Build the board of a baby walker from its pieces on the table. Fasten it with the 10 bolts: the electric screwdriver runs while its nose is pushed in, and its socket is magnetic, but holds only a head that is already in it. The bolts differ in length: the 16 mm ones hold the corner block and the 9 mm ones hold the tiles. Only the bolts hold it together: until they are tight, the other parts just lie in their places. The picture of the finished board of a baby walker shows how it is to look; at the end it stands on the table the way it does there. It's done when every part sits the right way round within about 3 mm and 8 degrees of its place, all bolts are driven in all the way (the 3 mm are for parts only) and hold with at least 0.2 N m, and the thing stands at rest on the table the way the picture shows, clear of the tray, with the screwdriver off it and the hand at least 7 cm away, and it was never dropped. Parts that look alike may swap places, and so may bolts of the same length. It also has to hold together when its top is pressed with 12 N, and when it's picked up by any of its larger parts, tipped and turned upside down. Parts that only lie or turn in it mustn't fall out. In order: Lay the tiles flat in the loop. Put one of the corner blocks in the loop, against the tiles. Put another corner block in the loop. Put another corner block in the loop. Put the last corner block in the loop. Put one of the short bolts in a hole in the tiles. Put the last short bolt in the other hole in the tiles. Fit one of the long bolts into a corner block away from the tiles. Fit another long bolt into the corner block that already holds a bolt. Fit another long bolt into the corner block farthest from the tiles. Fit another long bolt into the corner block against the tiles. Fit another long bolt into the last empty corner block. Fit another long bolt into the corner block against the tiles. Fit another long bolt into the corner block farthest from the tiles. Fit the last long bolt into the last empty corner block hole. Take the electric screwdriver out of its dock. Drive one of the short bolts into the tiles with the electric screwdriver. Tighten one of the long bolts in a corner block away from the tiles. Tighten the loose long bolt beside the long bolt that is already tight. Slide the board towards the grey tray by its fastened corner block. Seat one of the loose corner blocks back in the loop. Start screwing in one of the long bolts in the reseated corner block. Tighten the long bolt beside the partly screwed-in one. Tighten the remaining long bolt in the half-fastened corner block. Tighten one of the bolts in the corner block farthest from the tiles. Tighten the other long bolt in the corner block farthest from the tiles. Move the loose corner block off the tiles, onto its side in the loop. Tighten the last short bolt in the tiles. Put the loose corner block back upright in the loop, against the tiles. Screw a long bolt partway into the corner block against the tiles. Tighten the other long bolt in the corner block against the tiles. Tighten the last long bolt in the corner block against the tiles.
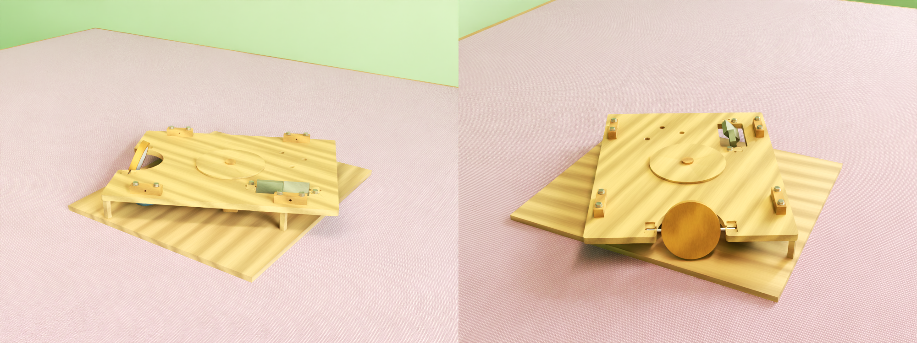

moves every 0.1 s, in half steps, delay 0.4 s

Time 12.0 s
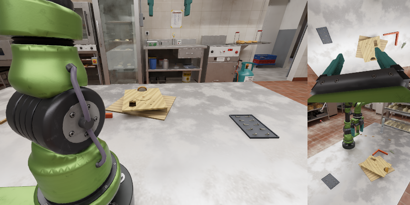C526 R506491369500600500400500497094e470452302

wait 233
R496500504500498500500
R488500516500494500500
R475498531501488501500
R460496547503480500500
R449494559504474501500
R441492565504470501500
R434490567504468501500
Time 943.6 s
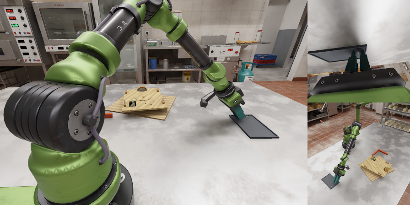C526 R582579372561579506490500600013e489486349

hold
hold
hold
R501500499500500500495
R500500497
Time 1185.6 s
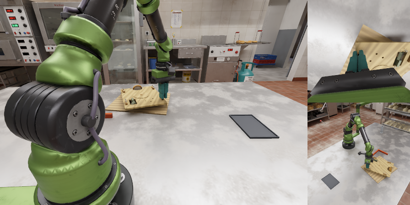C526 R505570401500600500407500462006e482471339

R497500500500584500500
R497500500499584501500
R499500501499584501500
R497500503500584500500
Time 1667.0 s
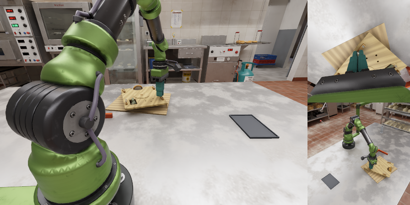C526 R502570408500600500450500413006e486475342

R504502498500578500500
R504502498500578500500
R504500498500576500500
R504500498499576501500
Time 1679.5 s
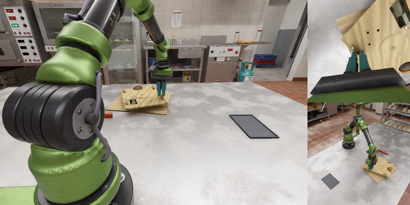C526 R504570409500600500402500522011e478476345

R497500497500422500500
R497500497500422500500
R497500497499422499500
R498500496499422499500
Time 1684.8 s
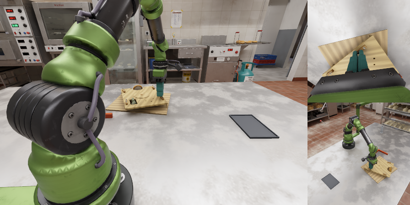C526 R502570408500600500470500405006e487475341

R504502501499576501500
R504502501499576501500
R506502500500578500500
R506502500499578499500
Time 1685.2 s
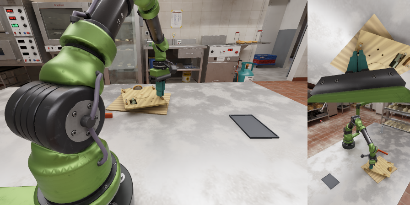C526 R502570409500600501423501437006e484475343

R506502500499578499500
R504502498500578500500
R503502497501576499500
R503502497500576500500
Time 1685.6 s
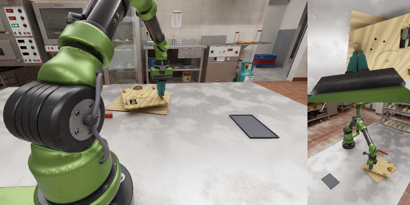C526 R503570409500600500401500488006e480476344

R503502497500578500500
R503502497500578500500
R501502496500578500500
R501502496500578500500
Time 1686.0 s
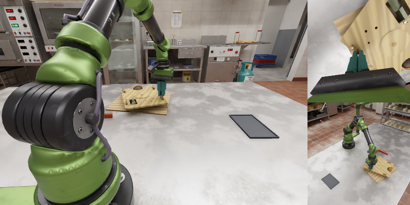C526 R504570409500600500410500544006e477476346

R501502496500576500500
R500502497500576500500
R500502497500568500500
R500502497500554500500
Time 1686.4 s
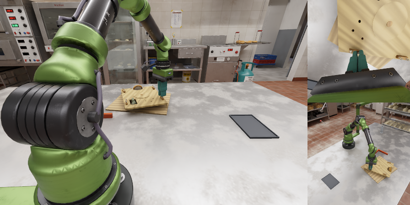C526 R505570408500600500449500586006e473477347

R499502499500534500505
R499502499500516500500
R500502500
hold
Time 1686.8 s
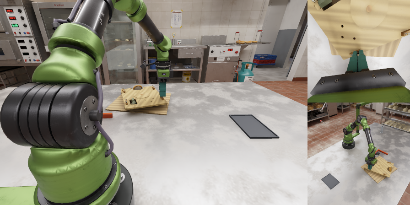C526 R505570408500600500501500600006e469477348

hold
hold
R500498500500490500500
R500498503500476500500
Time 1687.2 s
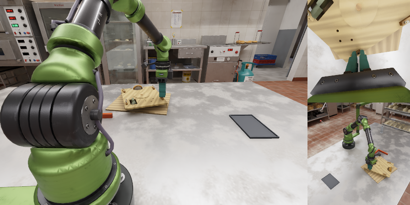C526 R505571407500600500517500598011e468478348

R502498504500456500500
R502500504500436500500
R500500503500426500500
R497500503500424500500
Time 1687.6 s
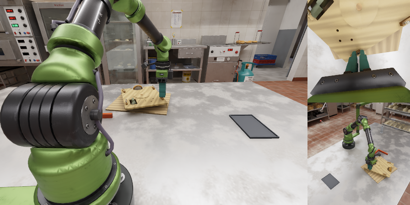C526 R505571407500600500514500599011e468478348

R497500503500422500500
R499500504499422499500
R497500503499422499500
R494500503500422500500
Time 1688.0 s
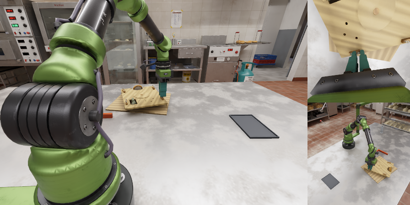C526 R505570408500600500473500596011e471477347

R497500503500424500500
R496500502500424500500
R496500502500422500500
R497500500500422500500
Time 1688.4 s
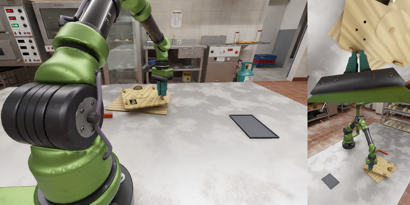C526 R504570409501600500425501566011e475477346

R497500500500422500500
R497500497500424500500
R497500497499424499500
R496500499499422499500
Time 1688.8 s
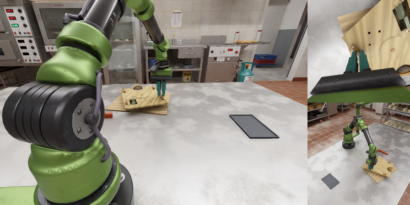C526 R504571409501600500402500522011e479476345

R496500499500422500500
R496500496499422501500
R497500497500422500500
R499500499500424500500
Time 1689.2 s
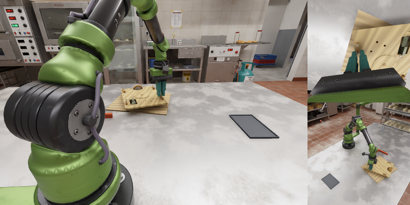C526 R503570409501600500409501459011e482476343

R500500497500424500500
R498500496500422500500
R500500494500422500500
R500500494500422500500
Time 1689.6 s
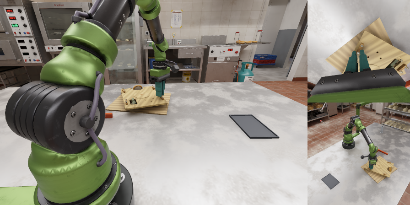C526 R502570408500600500446500416011e486476342

R501500496499422499500
R501502496499424499500
R501500499500432500500
R501500499500446500500
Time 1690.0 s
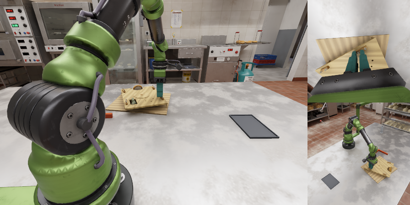C526 R502570408500600500500500400011e489476340

R501498499500466500500
R501500499500486500500
hold
hold
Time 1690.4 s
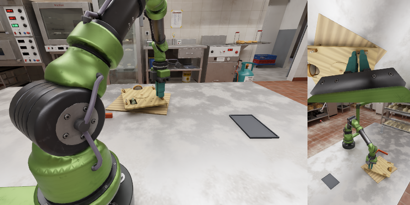C526 R502571407500600500552500415011e492476339

hold
hold
hold
hold
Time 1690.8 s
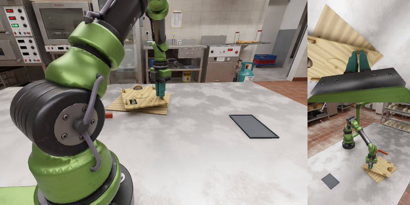C526 R502570407501600500565500424011e493476339

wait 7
R500500500500500500497
R500500500500500500508
hold
hold
R500500500500500500497
R500500500500500500497
hold
hold
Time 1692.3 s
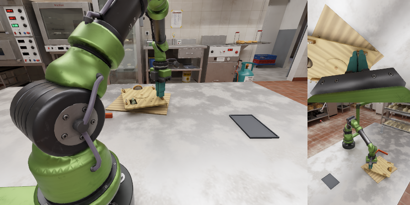C526 R502570407501600500565500424009e493476339

hold
hold
R500500500500508500500
R499500501500522500500
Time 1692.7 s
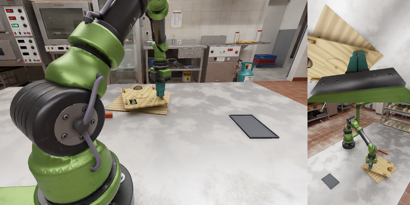C526 R502570407501600500565500424006e493476339

R499500501500542500500
R500502503501562501500
R499502504501574501500
R499502504500578500500
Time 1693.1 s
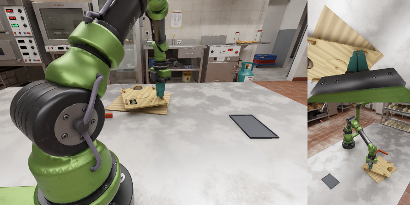C526 R502570407501600500561500421006e493476339

R499500504500578500500
R500500503500578500500
R500500503500578500500
R500502503500578500500
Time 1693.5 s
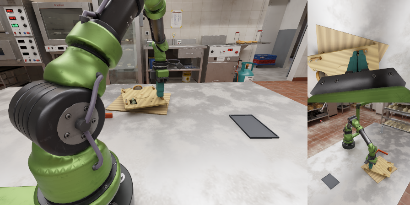C526 R502570407500600500520500402006e491476340

R502502504500578500500
R503502503500576500500
R503502503500576500500
R503502503500578500500
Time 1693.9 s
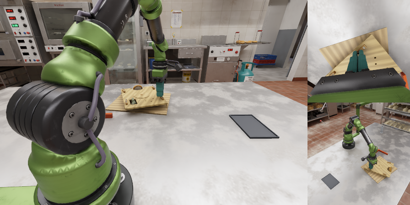C526 R502570408500600500463500407006e487475341

R503502503500578500500
R503502500501578501500
R503502500501578501500
R503502500500576500500
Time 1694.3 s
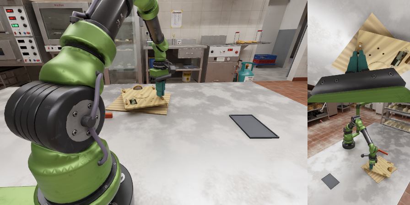C526 R502570409501600500419500442006e484476343

R504502498500576500500
R504502498500578500500
R504500498500578500500
R504500498500578500500
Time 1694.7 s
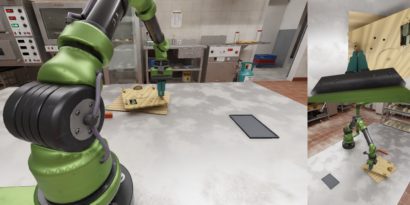C526 R503570409500600500400500496006e480476344

R503500497500578500500
R504500496500578500500
R504502496500576500500
R504502496500576500500
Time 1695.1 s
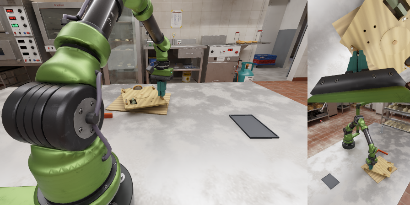C526 R504570409500600500414500550006e477476346

R501502496500578500500
R501502496500578500500
R501502496500568500500
R500502497500554500500
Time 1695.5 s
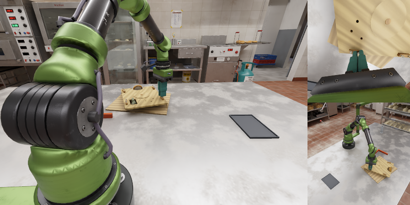C526 R505571408500600500454500589006e473477347

R500502497499534499505
R499502499499516499500
hold
R500502500
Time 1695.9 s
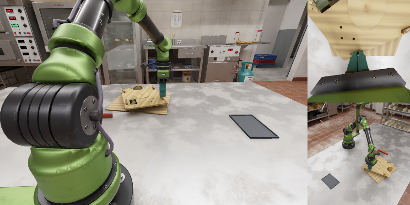C526 R505571408500600500501500600006e469477348

R501500501500490500500
R501500501500474500500
R500498503500456500500
R499498504500436500500
